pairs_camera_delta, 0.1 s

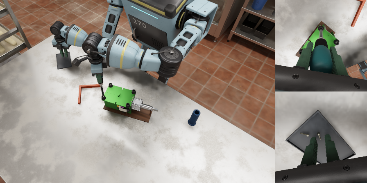R -510 -256 1464, -4 68 74, 98 17 -10, 18. L -183 -69 1007, -3 58 81, -13 -81 57, 34. Base. Camera 1074, 2 -58 -81

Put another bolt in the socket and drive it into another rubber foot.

R: position x=+0 y=+1 z=+0 grip=-6 | L: position x=+0 y=+0 z=+0 grip=-33
